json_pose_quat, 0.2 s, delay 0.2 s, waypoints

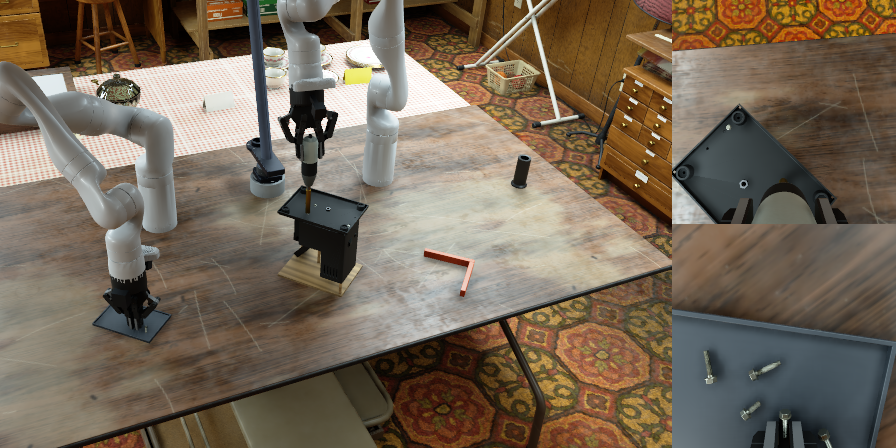R 439 -476 28, 0 0 -100, 59 81 0, 6. L 403 -46 365, 30 -3 -95, -9 -100 1, 36. Camera 1738 -632 1211, -73 36 -58, 41 91 5
{"right": {"position": [0.439, -0.476, 0.028], "rotation": [0.002, -0.311, -0.950, -0.001], "gripper": 0.006}, "left": {"position": [0.403, -0.046, 0.365], "rotation": [0.010, 0.987, -0.044, 0.154], "gripper": 0.036}}

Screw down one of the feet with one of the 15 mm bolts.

{"right": {"position": [0.439, -0.476, 0.026], "rotation": [0.002, -0.312, -0.950, -0.002], "gripper": 0.001}, "left": {"position": [0.403, -0.046, 0.359], "rotation": [0.010, 0.987, -0.044, 0.155], "gripper": 0.000}}
